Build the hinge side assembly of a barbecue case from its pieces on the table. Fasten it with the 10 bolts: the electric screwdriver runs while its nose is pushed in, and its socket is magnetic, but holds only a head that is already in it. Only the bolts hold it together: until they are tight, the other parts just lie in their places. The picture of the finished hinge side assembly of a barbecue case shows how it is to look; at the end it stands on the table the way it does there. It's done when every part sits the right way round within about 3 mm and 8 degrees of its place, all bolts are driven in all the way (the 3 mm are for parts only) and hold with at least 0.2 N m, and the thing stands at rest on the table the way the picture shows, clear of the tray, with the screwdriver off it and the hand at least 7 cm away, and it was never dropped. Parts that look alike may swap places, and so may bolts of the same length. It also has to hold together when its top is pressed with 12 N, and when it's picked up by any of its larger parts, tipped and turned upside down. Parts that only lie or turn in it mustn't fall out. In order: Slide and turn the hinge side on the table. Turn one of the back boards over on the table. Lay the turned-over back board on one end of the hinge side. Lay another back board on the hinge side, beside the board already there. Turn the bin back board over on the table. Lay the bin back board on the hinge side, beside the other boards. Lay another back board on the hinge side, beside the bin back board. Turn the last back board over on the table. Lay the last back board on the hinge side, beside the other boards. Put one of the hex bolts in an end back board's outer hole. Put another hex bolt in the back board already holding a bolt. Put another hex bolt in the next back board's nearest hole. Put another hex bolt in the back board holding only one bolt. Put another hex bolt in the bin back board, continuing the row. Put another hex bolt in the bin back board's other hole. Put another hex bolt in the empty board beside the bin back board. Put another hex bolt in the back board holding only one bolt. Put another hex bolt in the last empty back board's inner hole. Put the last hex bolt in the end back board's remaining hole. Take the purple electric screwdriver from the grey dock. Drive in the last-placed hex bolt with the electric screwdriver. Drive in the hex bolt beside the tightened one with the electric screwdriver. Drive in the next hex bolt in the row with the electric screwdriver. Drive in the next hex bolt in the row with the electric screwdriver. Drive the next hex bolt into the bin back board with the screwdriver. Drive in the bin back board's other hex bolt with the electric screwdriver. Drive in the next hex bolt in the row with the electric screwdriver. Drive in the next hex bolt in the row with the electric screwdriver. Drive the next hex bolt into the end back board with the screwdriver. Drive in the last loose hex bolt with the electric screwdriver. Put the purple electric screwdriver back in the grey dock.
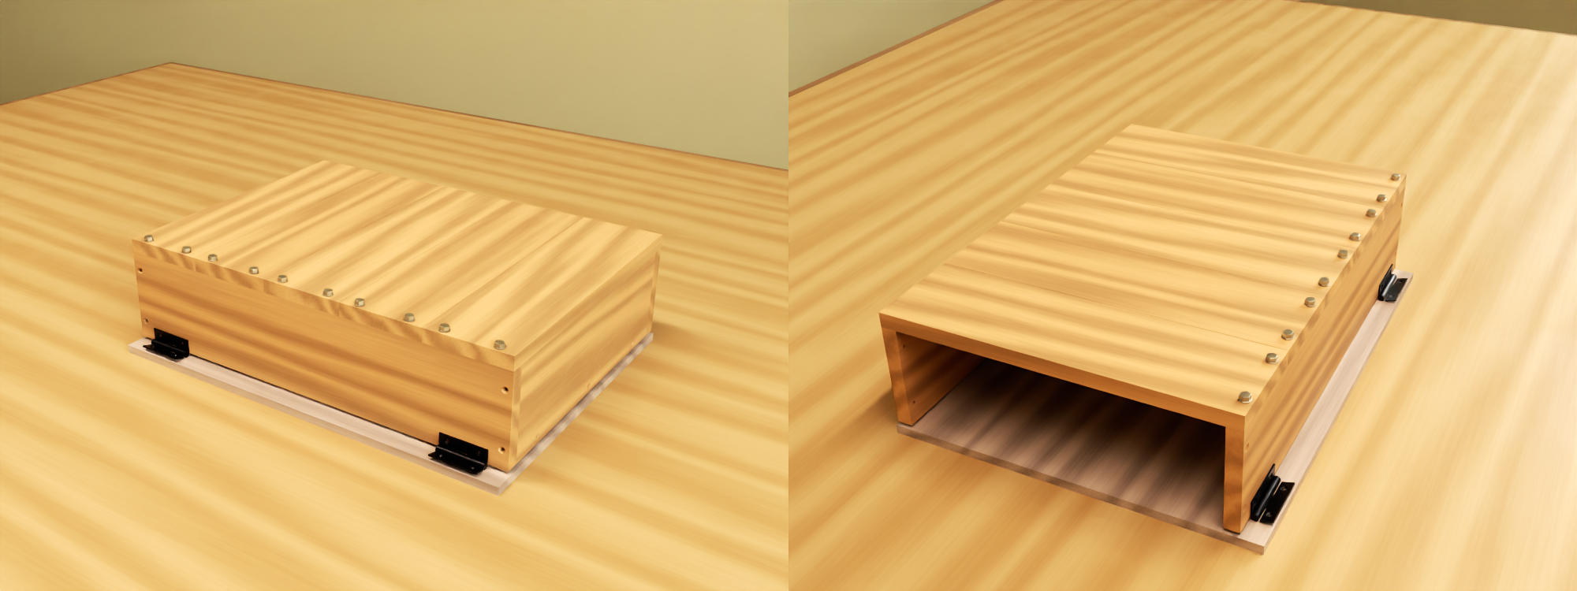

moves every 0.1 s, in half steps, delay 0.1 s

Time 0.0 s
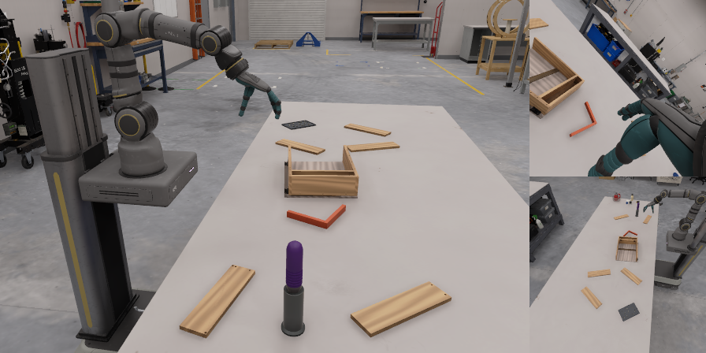C524 R497574523500600500599500483080t513490603i518589604m503589605e398522552

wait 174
R506504504500496500500t500504501i500496501m500495500
R511512515500488500500t500508502i500495501m500497500
R520522525500476500500t500520504i500487503m500493501
R528530536500468500500t500501500i500499500m500498500
R533534542500462500500
R535536546500460500500
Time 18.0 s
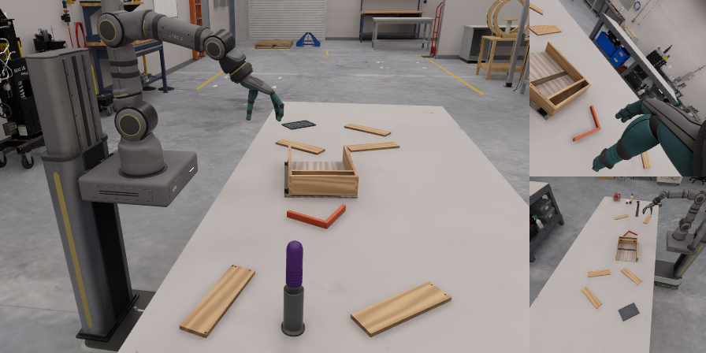C524 R500578527500600500600500495067t513502606i518580607m503584606e401522551

R537538546500458500500
R537538546500460500500
R537538548502460500500
R537536548502458500500
R535538548502458500500
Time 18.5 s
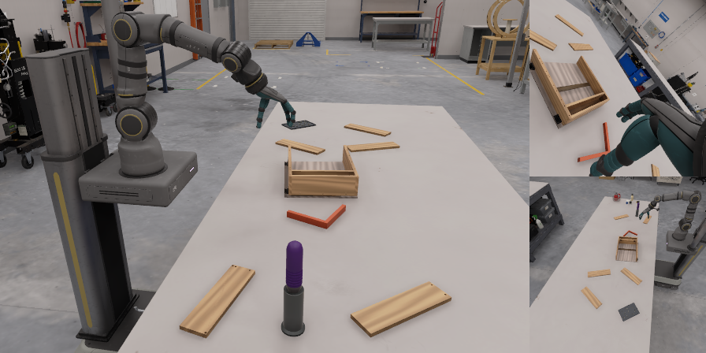C524 R508586537499600499596501526077t513494604i518584605m503584605e411522550

R535538548500458498500
R535538548500460498500
R535538546500460498500
R535538546502458500500
R535538546502458500500
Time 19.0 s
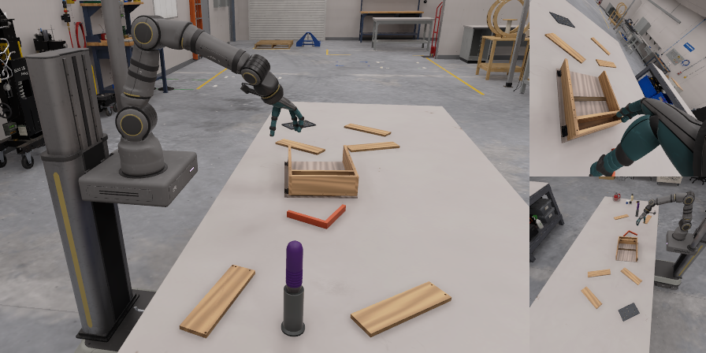C524 R516595549500600499583501556077t513494604i518584605m503584605e424525551

R537538546500458500500
R537540546500460500500
R537538546500460498500
R535538548500460496500
R535538548499460492500
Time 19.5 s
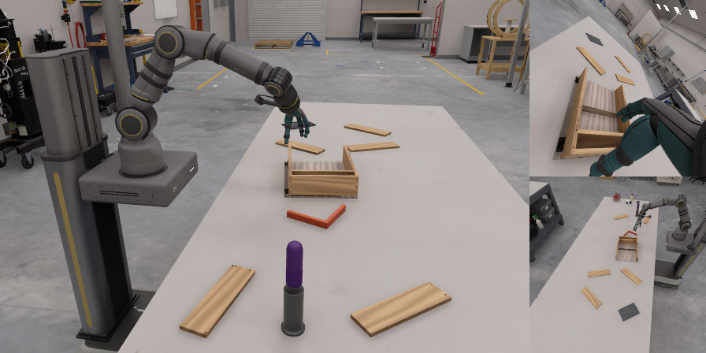C524 R524604559499600499560501580077t513494604i518584605m503584605e439532550

R533538550497462486500
R531538550495464482500
R531536548493468478500
R531536548494468476500
R531538546494470474500
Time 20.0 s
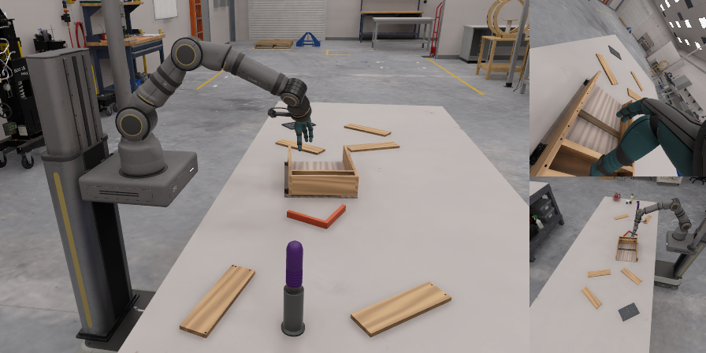C524 R532613570510599497534499594077t513494604i518584605m503584605e448539551

R529536544496470476500
R527532540495472478500
R524526534495476480500
R520522529495480482500
R515516521497486488500
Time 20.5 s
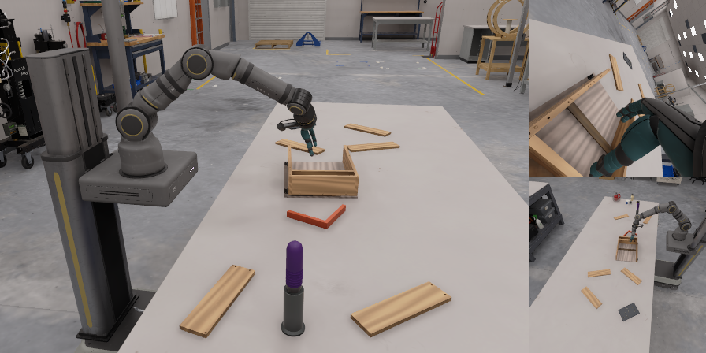C524 R539621580529596497512499599077t513494604i518584605m503584605e454545553

hold
hold
R500500498
hold
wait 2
B500497500
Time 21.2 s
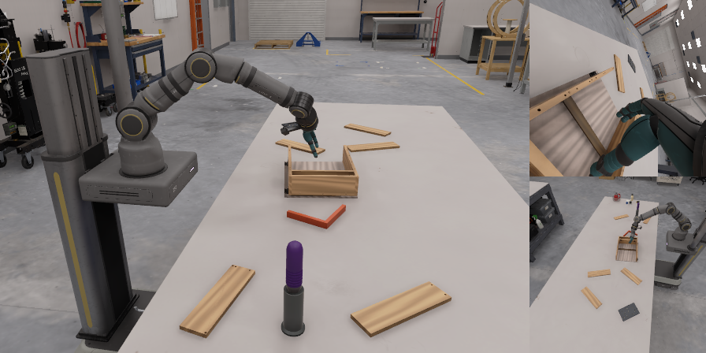C524 R541623583534594498506501600077t513494604i518584605m503584605e456547553

B500487500
B500471500
B500456500
B500449500
B501451500
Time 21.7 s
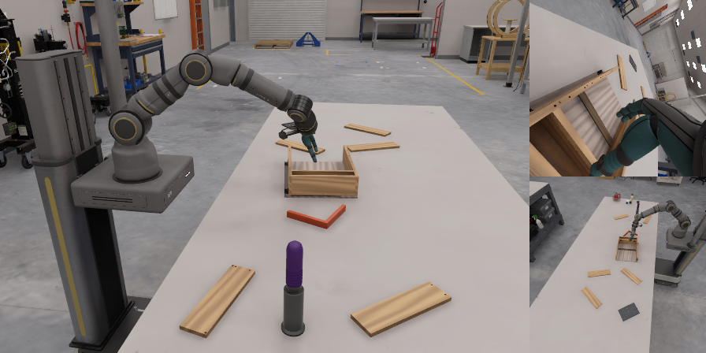C524 R539623569534594498506501600077t513494604i518584605m503584605e454547542

B501461500
B500477500
hold
hold
hold
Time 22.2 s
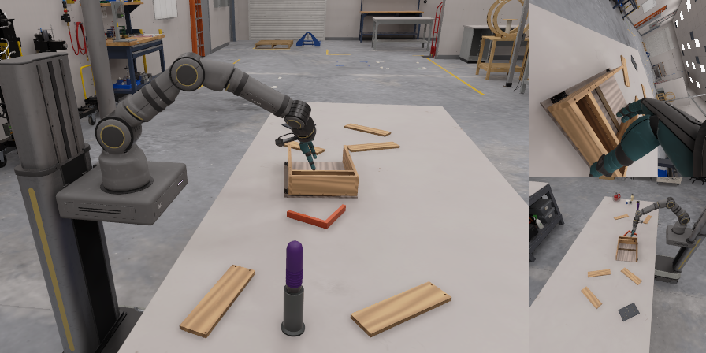C524 R537623556534594498506500600077t513494604i518584605m503584605e451547526

hold
hold
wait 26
R508508505
R517520513500498500500
R529534522
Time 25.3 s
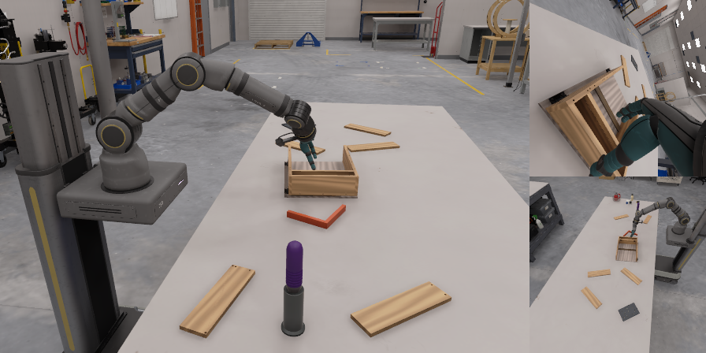C524 R537623556534594498506501600077t513494604i518584605m503584605e452547527

R533542524500496500500
R531544520
R525546512
R520542503
R514536499
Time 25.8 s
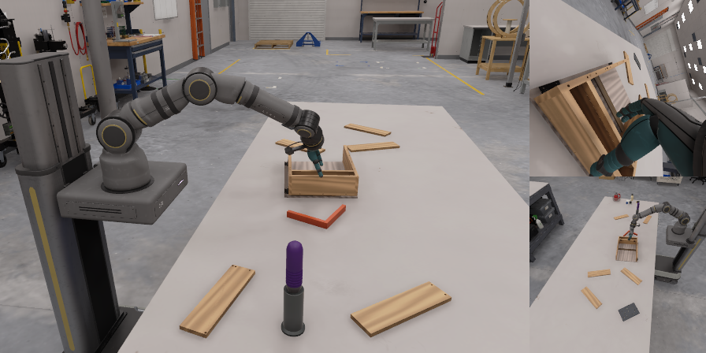C524 R544632561533594498503501600077t513494604i518584605m503584605e458558529

R510524499
hold
hold
hold
hold
hold
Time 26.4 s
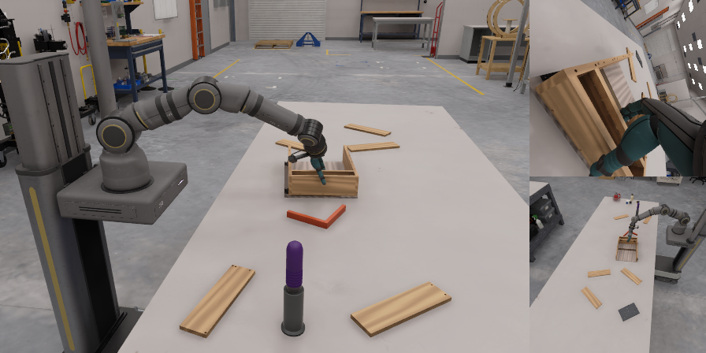C524 R546638561534594498504501600077t513494604i518584605m503584605e460563529

Rt500502500i500498500m500498500
Rt500508500i500492500m500493500
Rt500513500i500488500m500488500
Rt500512500i500489500m500488500
Rt500512500i500489500m500488500
Rt500507500i500496500m500498500
Rt501516498i500490499m500495499
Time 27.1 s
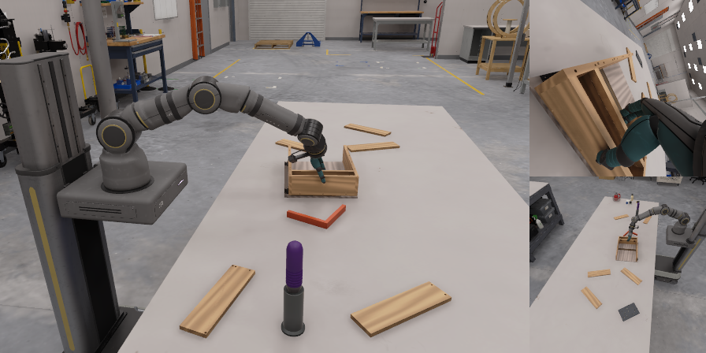C524 R546638561534594498503501600050t513508605i518570605m503571605e460563529

Rt502528494i499483497m500492498
Rt502532493i499479497m500489498
Rt502533492i499477496m500487498
Rt502531492i500478496
Rt502529493i500480496m500488498
Rt502527494i500482497m500490498
Rt502524495i499484497
Rt501522496i499485498m500492498
Rt501520497i499487499m501492499
R494498498502504500500t501518497i500488499m501493499
R486498499502512498500
R474498502502520500500t501519497i500487498
R462498504500528500500t503521497i499485498m500491499
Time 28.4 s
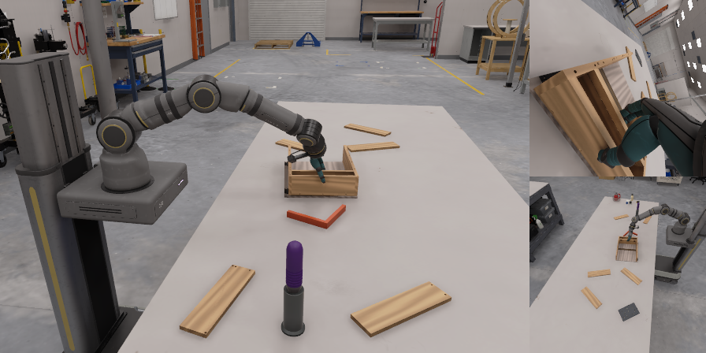C524 R545638561534594498506500600047t512510604i518570606m504571605e460561529

R454498505500534500500t504523496m500491498
R449498507500538500500t506524496
R449498507500540500500
R449498509500540502500t509524496
R449498511500540502500t510524496
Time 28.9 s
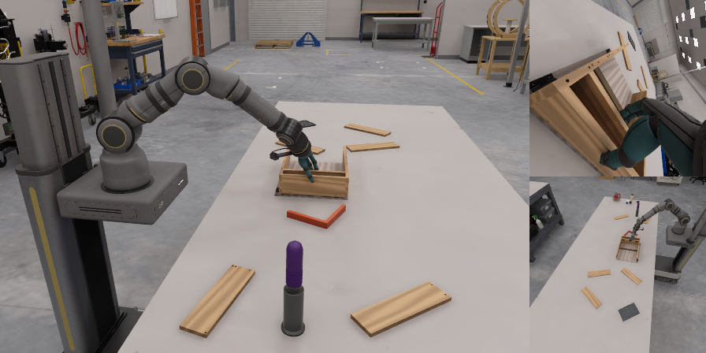C524 R537638562533594489531500595047t508509604i518568605m504571605e452549529

R449498513500542502500t511524496m499490499
R449498515500542500500t512524496
R451498515500542500500
R451500515500542500500t513525496m499488498
R453500515500542502500t514525495e484484493
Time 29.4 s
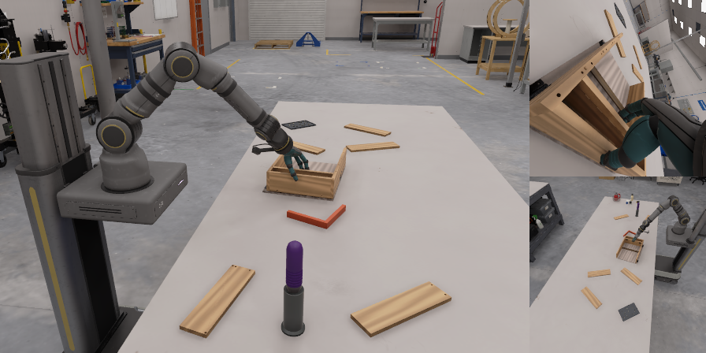C524 R526638565528594480558500582048t507509604i518568605m504572605e446541529

R453500517500544502500
R453498519500544502500t515526495m498487498
R454498523500544500500t516528495i498486498m498486498
R456498523500544500500t517529494i498485498
R460498523500544500500t517530494
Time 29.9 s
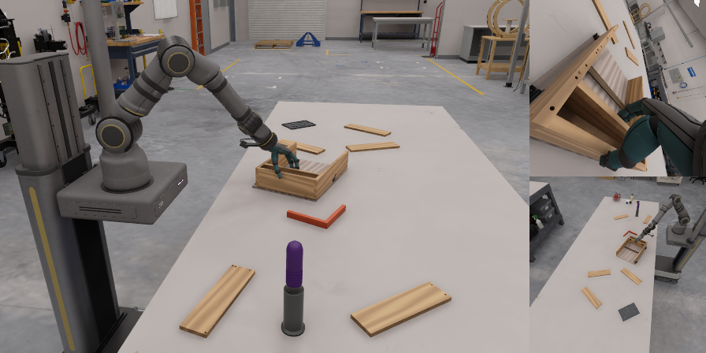C524 R516638569521594473579500561050t507508604i519568605m505574605e442538529

R462498524500544500500
R462498526500544500500t517530493
R464500528500546500500t518530493
R466500528500544500500t518531493i498484497m497484497
R468500528500542500500
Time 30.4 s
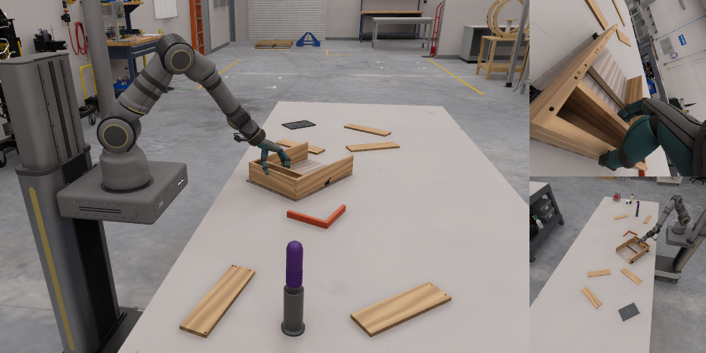C524 R508638575512594468594500534051t509508604i519568606m505574605e441537536

R472498524500538500500t518532492
R479498521500532500500
R487498513500526500500
R493498508
hold
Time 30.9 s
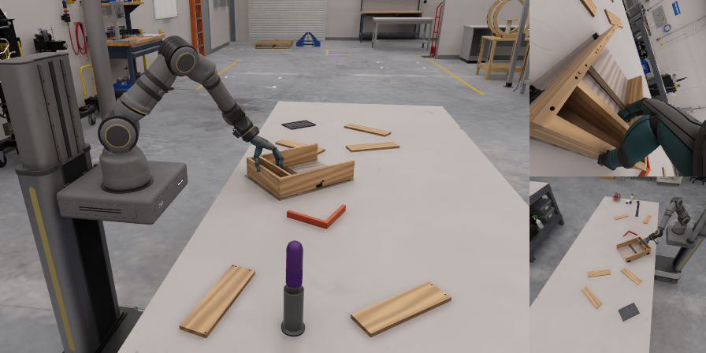C524 R502638580504594466599500512051t510508604i518568605m504575605e442539541

hold
Rt515531493
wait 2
Rt510519498i498490499m499490499
Rt502503500i500498500m500498500
Rt500499500i500501500m500501500
Rt501499500i500502500m500502500
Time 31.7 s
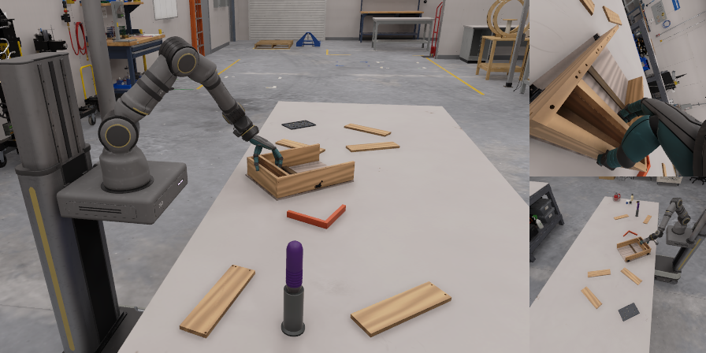C524 R502638581503594466599500510052t511507604i518568605m504575605e442540541

Rt501499500i500502500m499502500
Rt501498500i500503500m500502500
Rt502492500i500508500m500507500
Rt502487500i499513500m500513500
R500500498t502490500i499512500m500511500
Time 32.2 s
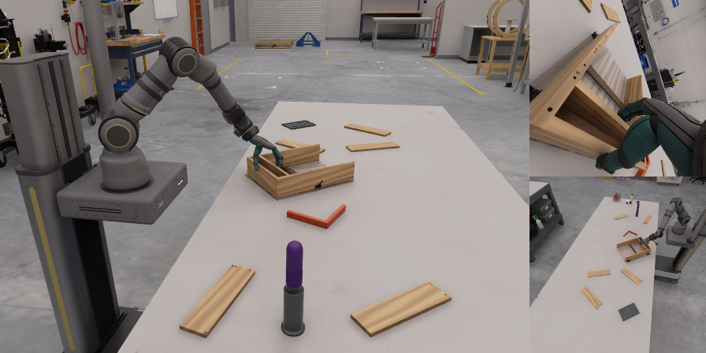C524 R502637581503594466600500508061t511503604i519573606m504579605e442540542

Rt501496500m500505500
Ri500501500m500499500
Rm500496500
R500490502
R497470508
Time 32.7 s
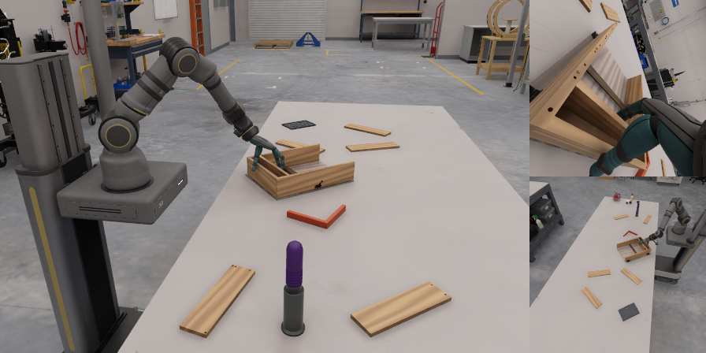C524 R502638581503594466600500508080t513493604i518584606m504587606e442540542

R497450514
R497438518
R499438520
R499444518
R499458512
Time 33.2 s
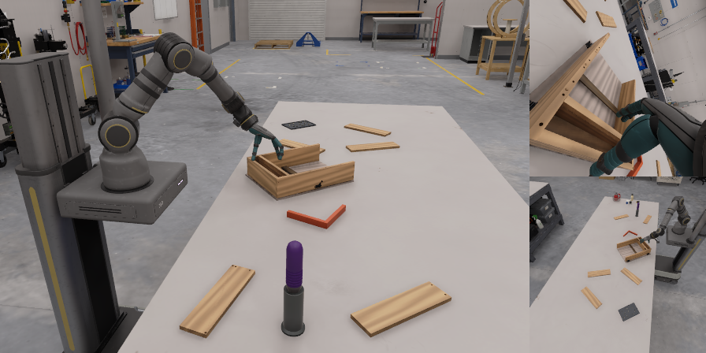C524 R501628584503594466600500508078t513494604i518584606m504585606e439537541

R500474506
hold
hold
hold
R500500498
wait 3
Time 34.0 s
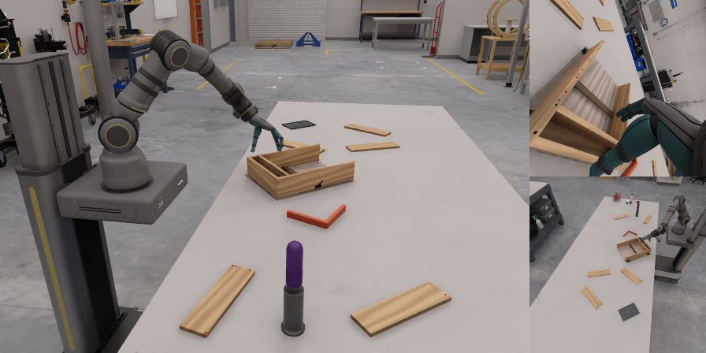C524 R501622586503594466600500508078t513494604i518584606m504585606e437535540

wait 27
B499500500
B490501500
B474501500
B459502500
B450503500
B447503500
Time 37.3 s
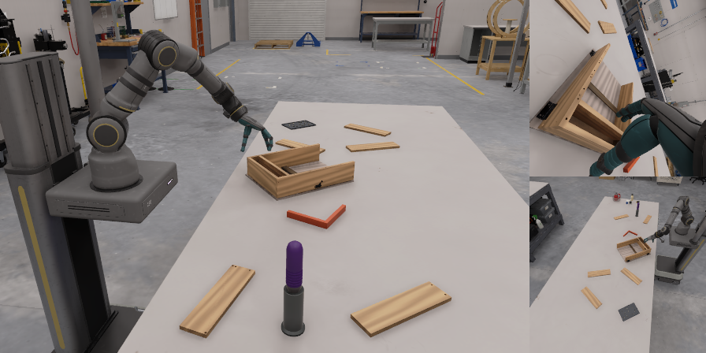C524 R489622588503594466600500508078t513494604i518584606m504585606e428535542

B452503500
B463502500
B480501500
hold
hold
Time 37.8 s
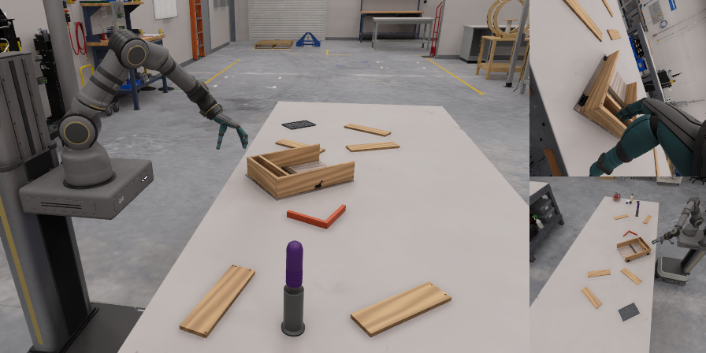C524 R471622593503594466600500508078t513494604i518584606m504585606e407535547

hold
hold
hold
hold
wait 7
R501500488t500501500
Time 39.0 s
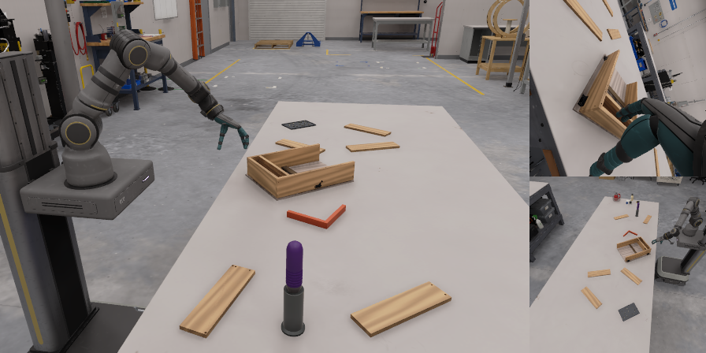C524 R471622593503594466600500508078t513494604i518584606m504585606e408535547

R502502464502502500500t500506502i500497501m500498500
R502504434504506500500t500512502i499493501m500496500
R504506406506510498500t500516502i499490501m500495500
R505508390508510499500i499492501m500496500
R508512380508510499500t500492498i500506499m500502500
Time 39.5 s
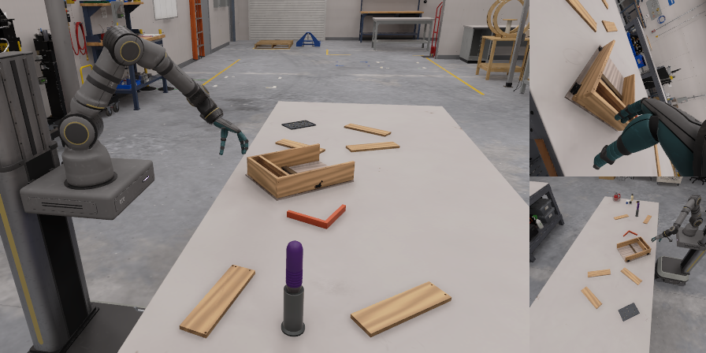C524 R472623581502595468600499504059t513506607i517576607m504581605e404532543

R506512378508510501500i501509498
R506512376506512500500
R504510378506512500500
R506510378508512499500
R506510378508510499500
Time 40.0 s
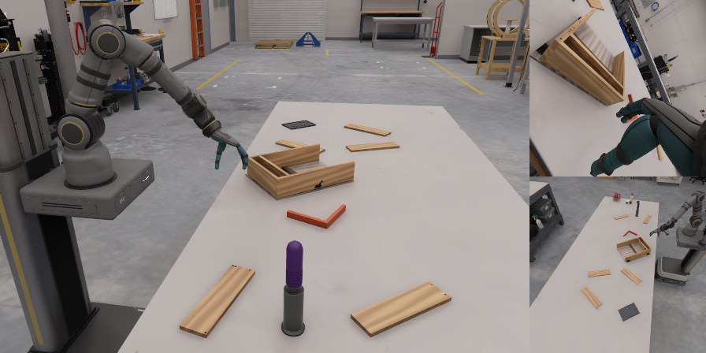C524 R473626554500597474600499496075t513496605i518584605m504584606e397527535

R506510376508510499500
R504510376506510498500
R504512376506512498500
R506512376506512498500
R506512378508510501500
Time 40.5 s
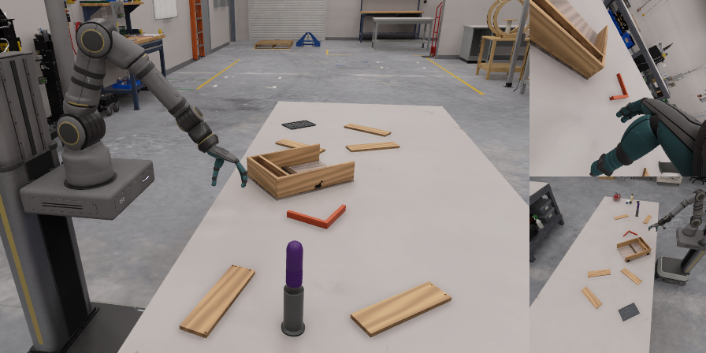C524 R474629526500598480599498487076t513495605i518584605m504584606e393526530

R506510378508510501500
R506508378508510499500
R504508378506512498500
R504508378506512498500
R506510378506512498500
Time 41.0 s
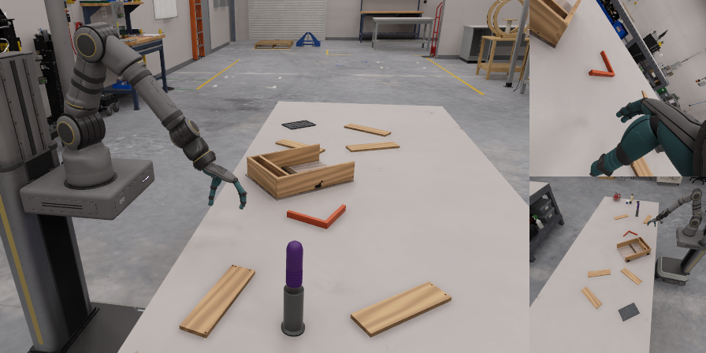C524 R474631499499599486598498479076t513495605i518584605m504584606e396528522

R508512376508510499500
R508510376508510499500
R506508378506510498500
R506508380506512498500e536534468
R506510378506512498500
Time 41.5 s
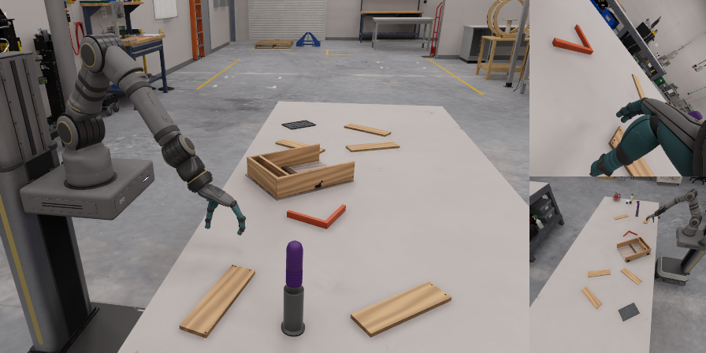C524 R475634471499600492596499471076t513495605i518584605m504584606e402533513

R506510380506510498500
R504510382506510498500
R503508390506510498500
R504508400506510498500
R504506414504508498500
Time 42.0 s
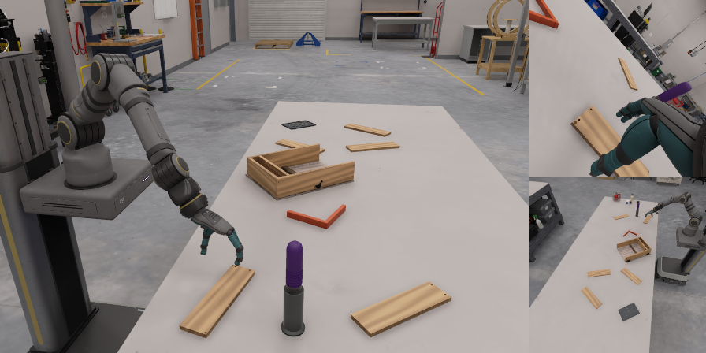C524 R476636445499600498593500463076t513495605i518584605m504584606e409544504

R503506430504506498500
R501504448502504498500
R502502470
hold
hold
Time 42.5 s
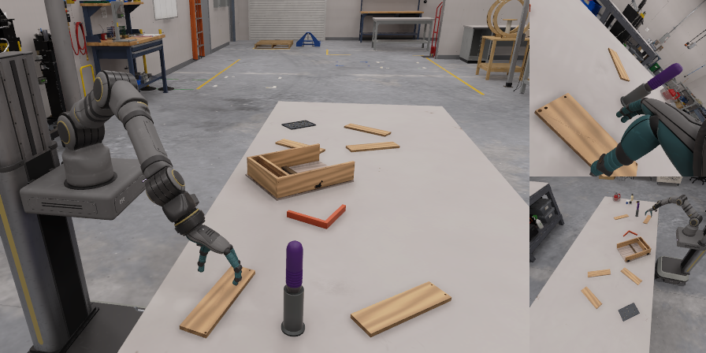C524 R476637432499600501591501460076t513495605i518584605m504584606e412553496

hold
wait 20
Rt500499500i499500500m500499500
Rt500498500i498501500m500486498
Rt500496499i497503499m500465486
Rt500496499i496504499m501457467
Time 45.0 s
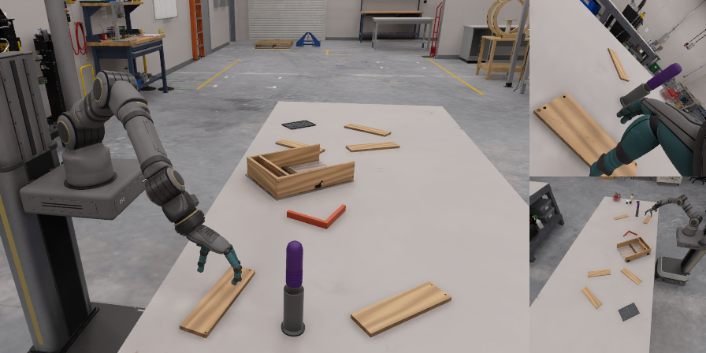C524 R477637432500600500591500460074t512494605i517585605m504576605e412553496

Rt500496499i496504499m502469462
Rm501486471
Ri499501500
Rm500499495
hold
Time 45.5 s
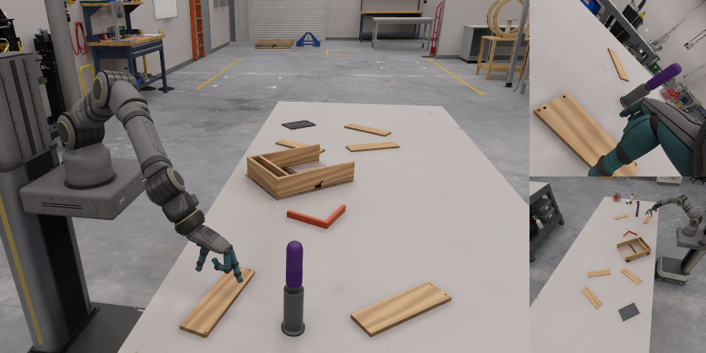C524 R477637432500600500591500460060t512490603i513589604m505537563e412553496

hold
R503502508498500502500t500504501i500496501
R512508527492500503500i500495501
R523516548486500505500t500504501
R526522560482500507500t500505501i500499500
R528522564479500509500t500509502i500497501m500500498
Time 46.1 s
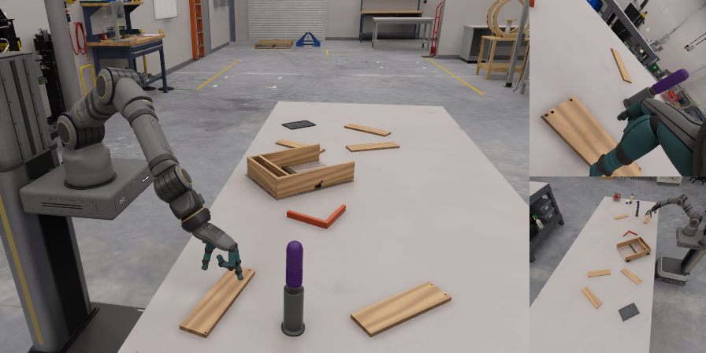C524 R479639437498600495591500460052t513494604i513581606m505537563e413552499

R530524566479498509500t500512502i500493501m500500497
R530524564479498509500
R526528560481498509500m500500497
R521532547486500507500t500491498i500509498m500500502
R512536531
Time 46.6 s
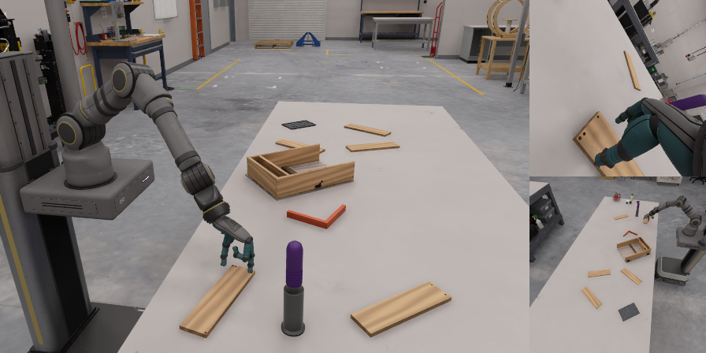C524 R485645451491597480592500461037t513505606i513573607m505537559e419550510

R505532516496500502500i500509498
hold
R500508502
hold
hold
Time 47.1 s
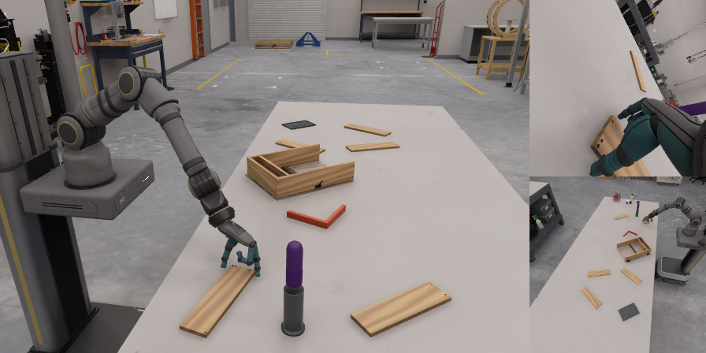C524 R486650454490597477592500461052t513495604i513584605m505537562e422553512

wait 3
R500502500
R500504500
R500506500
R500506498
R500506498
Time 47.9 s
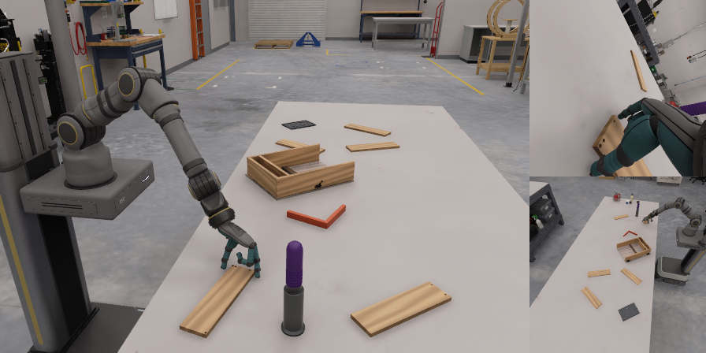C524 R486651454490597477592500461053t513495604i513584605m505537562e422553512

R500506498
R500506500
R500500500
hold
hold
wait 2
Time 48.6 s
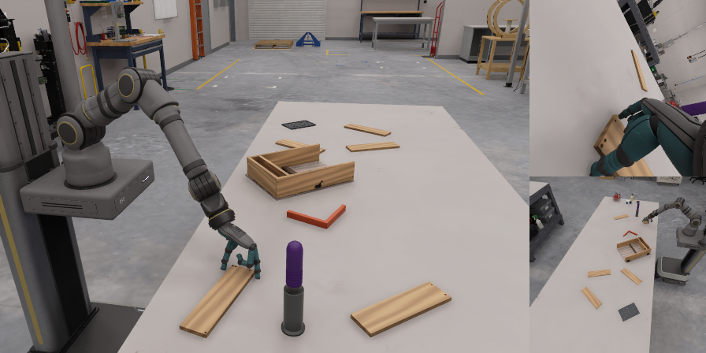C524 R486652454490597477592500461053t512495604i513584605m505537562e422554511

Ri500499500
Rt501500500
hold
Rt500507500i500494500
R502500502t500512500i500488500
Rt500505501i500495501
R502500502t501509501i501491501m500500498
Rt501513500i501487500m500500497
hold
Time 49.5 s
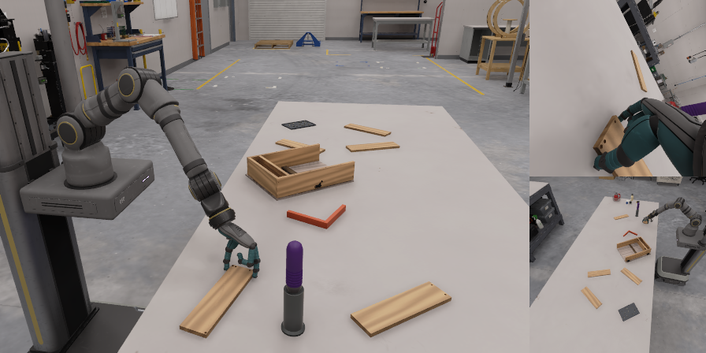C524 R487651454490597477592500461040t512503605i512575606m505537561e422554512

Rm500500497
hold
Rm500500497
hold
Rm500500497
hold
Rm500500498
Rm500500498
Rm500501498
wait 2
